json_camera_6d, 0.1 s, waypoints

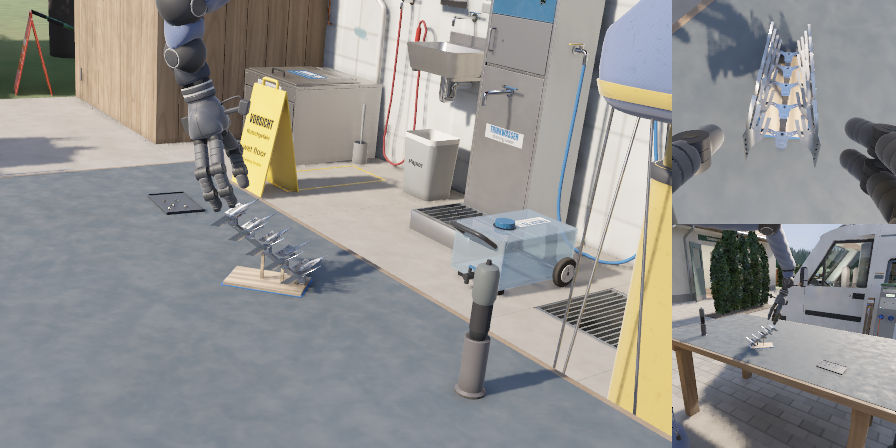R -196 -68 1621, 29 92 27, -18 33 -93, 104, tips 0 -64 177, 15 62 178, -15 62 178. Base. Camera 657, 8 -94 -32
{"arm": {"position": [-0.196, -0.068, 1.621], "rotation": [0.938, -0.220, -0.266, -0.185, 0.331, -0.925], "gripper": 0.104, "thumb": [0.000, -0.064, 0.177], "index": [0.015, 0.062, 0.178], "middle": [-0.015, 0.062, 0.178]}, "base": [0.000, 0.000, 0.000]}

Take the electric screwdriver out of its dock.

{"arm": {"position": [-0.193, -0.106, 1.609], "rotation": [0.939, -0.218, -0.266, -0.185, 0.330, -0.926], "gripper": 0.104, "thumb": [0.000, -0.064, 0.177], "index": [0.015, 0.062, 0.178], "middle": [-0.015, 0.062, 0.178]}, "base": [0.000, 0.000, 0.000]}
